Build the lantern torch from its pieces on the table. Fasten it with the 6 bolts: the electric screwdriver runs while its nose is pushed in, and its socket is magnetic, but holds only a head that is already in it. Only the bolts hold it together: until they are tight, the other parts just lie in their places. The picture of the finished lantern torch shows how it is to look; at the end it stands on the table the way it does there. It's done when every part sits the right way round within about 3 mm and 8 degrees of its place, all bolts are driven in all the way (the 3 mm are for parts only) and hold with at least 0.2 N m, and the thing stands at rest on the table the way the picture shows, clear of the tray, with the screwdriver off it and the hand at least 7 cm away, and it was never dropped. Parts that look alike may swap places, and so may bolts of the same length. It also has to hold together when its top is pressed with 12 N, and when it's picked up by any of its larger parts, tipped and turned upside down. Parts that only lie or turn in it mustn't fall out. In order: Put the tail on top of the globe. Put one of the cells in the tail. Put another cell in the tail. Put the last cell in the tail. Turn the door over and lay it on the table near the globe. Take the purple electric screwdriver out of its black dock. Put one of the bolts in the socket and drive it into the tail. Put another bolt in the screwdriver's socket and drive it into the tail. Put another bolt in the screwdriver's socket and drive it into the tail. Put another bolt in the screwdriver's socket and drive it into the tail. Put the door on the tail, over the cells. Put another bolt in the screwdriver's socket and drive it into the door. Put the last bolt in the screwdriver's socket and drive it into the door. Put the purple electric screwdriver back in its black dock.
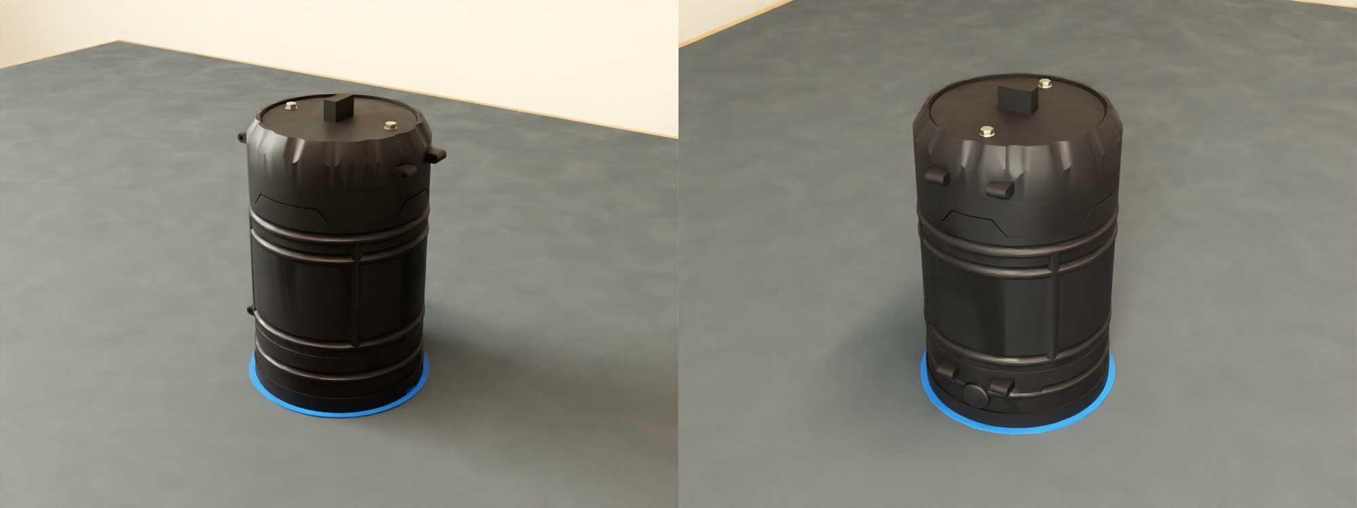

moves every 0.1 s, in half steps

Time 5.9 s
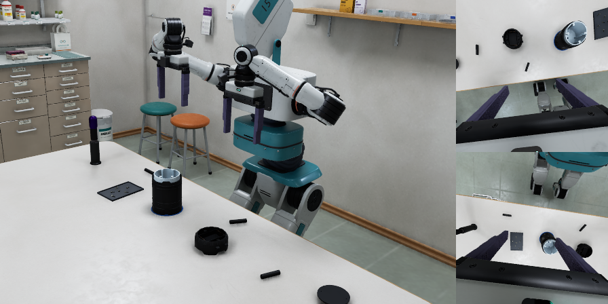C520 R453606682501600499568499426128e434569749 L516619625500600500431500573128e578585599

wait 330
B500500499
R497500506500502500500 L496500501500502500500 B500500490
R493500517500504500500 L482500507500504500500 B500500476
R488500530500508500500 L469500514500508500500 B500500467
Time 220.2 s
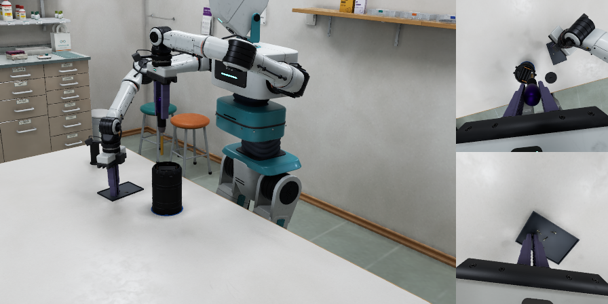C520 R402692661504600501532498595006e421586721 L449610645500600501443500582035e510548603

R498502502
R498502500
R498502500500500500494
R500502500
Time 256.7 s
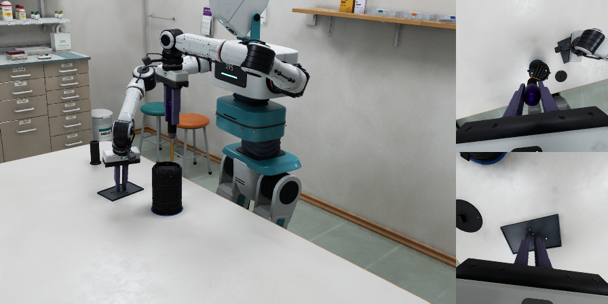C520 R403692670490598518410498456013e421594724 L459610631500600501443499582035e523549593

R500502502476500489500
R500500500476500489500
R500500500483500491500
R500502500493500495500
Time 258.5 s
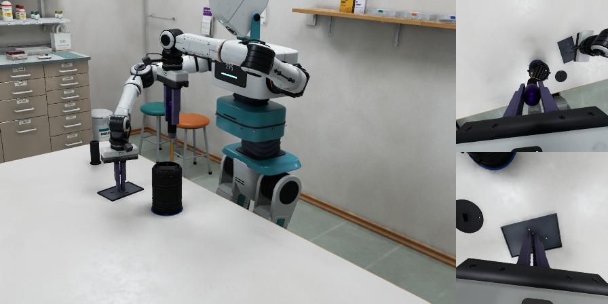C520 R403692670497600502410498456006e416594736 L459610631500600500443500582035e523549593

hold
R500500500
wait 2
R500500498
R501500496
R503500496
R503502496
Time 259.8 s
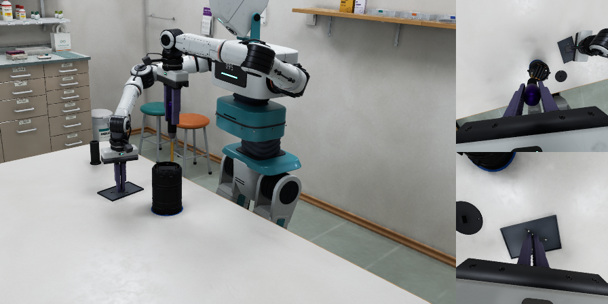C520 R404692669497600502410498456006e417594735 L459610631500600500443500582035e523549593

hold
hold
hold
R500504500
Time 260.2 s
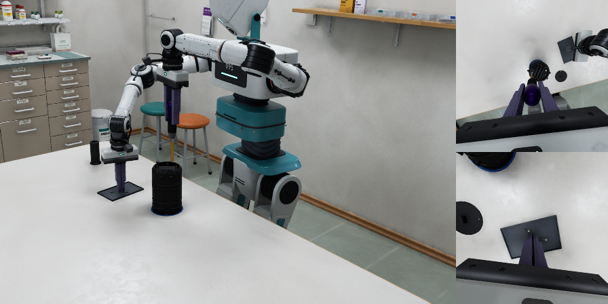C520 R404692669497600502410498456002e417594735 L459610631500600500443500582035e523549593

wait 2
R500500500
R502492500 L498498502
R504480499497498495500 L495498507
R513468496488496489500 L488496518
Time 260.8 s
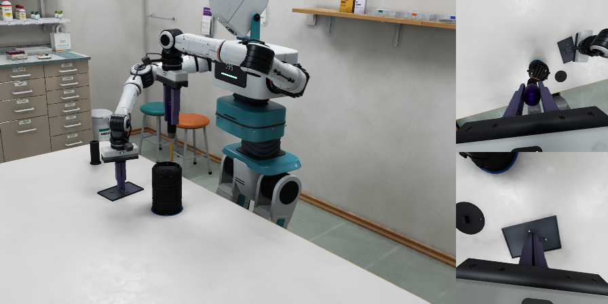C520 R404690669498600501411499455002e416594736 L458610631500600500443500582035e522549593

R524462492479494480500 L480496531
R535454488469492470500 L472496541
R546448484457488461500 L464496550
R558446483446486453500 L456496559
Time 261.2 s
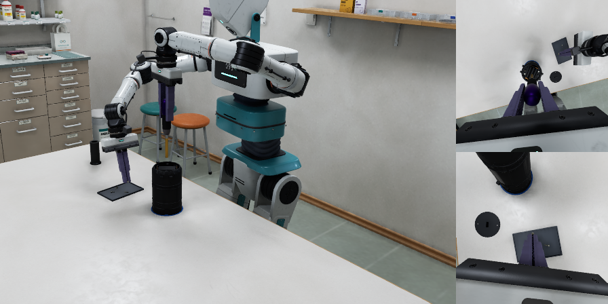C520 R412681666520596479414506449002e414594751 L452609640500600500443500582035e514548599

R563442480438486449500 L453496564
R565440480433486448500 L455496563
R563438482432488450500 L458496557e460492551
R560438483434492453500 L465496546
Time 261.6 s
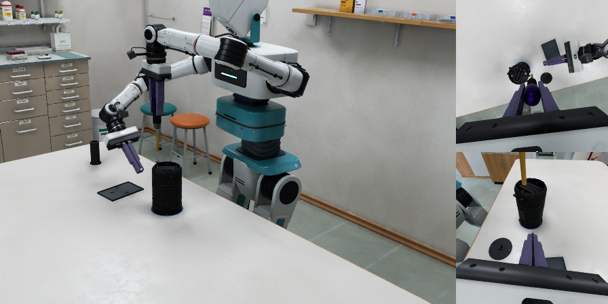C520 R426667662555561443424509436002e419606766 L442609654501600501443500582035e503547611

R554442486437494455500 L473496535
R543452490446494463500 L481498523
R532464494457496471500 L489498514
R521476496471498480500
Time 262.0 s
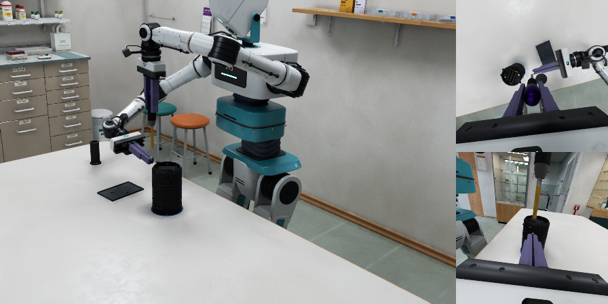C520 R436656660569517429428502431002e426619768 L438608660500600501443500582035e499547617

R513486496484500489500
R506494499493500495500
hold
hold
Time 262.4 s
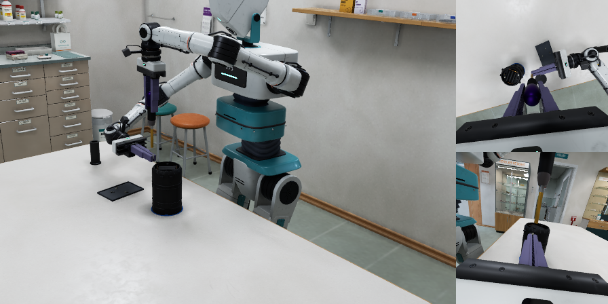C520 R437655659569508428428500430002e428622767 L438608660500600501443499582035e499547617

hold
L500498500
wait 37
L500500500
L502504500
L502508502
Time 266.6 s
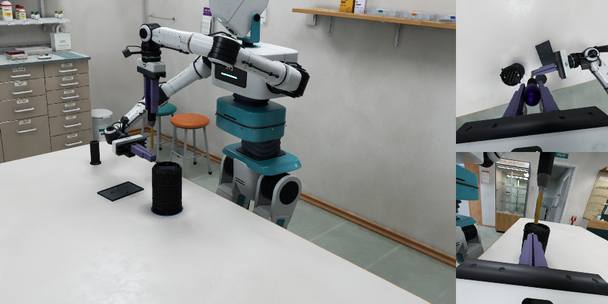C520 R437655659569508428428500430002e428622767 L438609660500600501443500582035e499548617

L504516503
L504522503
L504520503
L502516500
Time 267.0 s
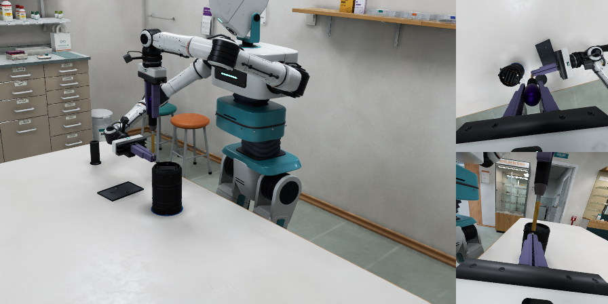C520 R437655659569508428428500430002e428622767 L438614660500600501443500582035e498550616

R502498500 L502512500
L500508500
R500500500 L500508500
L500508500
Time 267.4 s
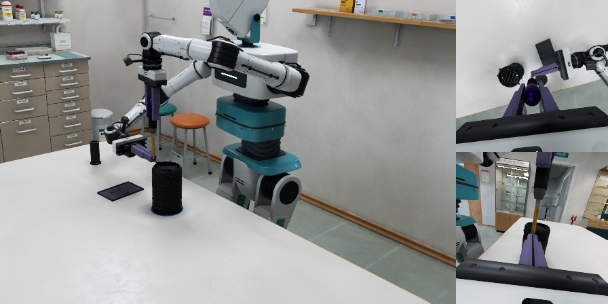C520 R437655659569508428428501430002e428622767 L438616660500600501443499582035e498551615

L500510500
L500510500
L500512500
L500512500
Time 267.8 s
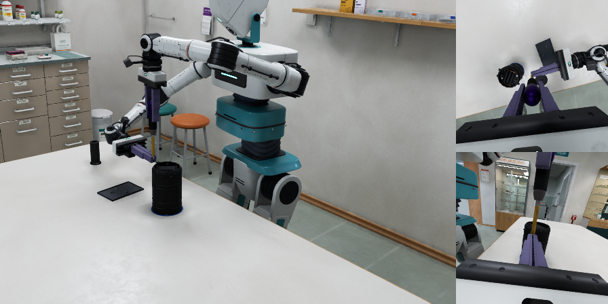C520 R437655659569509428428501430001e428622767 L438617660500600501443499582035e498551615

hold
L502504500
L502500500
L502498500
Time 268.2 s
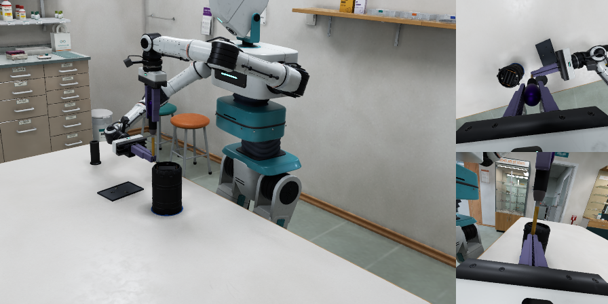C520 R437655659569508428428500430002e428622767 L438617660500600501443499582035e498551615

L500498500
L500500502
hold
hold
L502502500
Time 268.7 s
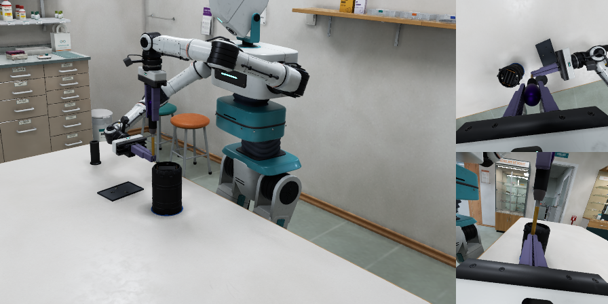C520 R437655659569508428428500430001e428622767 L438616660500600500443500582035e498551615

hold
hold
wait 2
R500498500500500500514
R500498500500500500512
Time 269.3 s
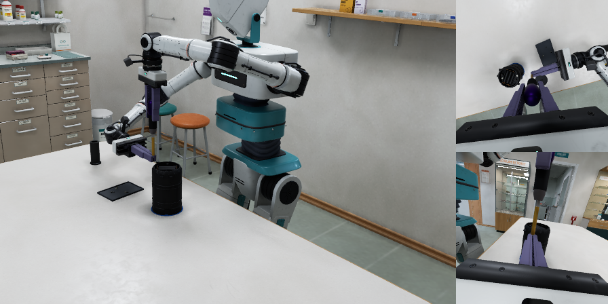C520 R438655659569508429428500430001e428622767 L438616660500600500443500582035e498551615

hold
hold
hold
hold
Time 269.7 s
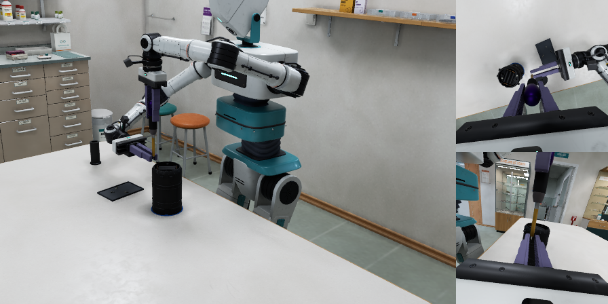C520 R437654659569508429428500430013e428622767 L439617660500600501443500582035e498551615

L500496500
L500492500
R500502500 L500486498
L507482495
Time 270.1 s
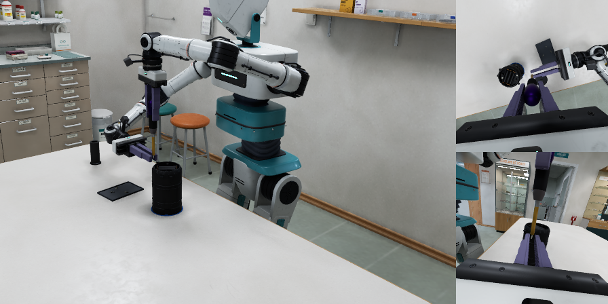C520 R437654659569508428428500430013e428622767 L439616660500600501443500582035e498551615

L516480489
L528482479
L540488471
L550494463e543488455
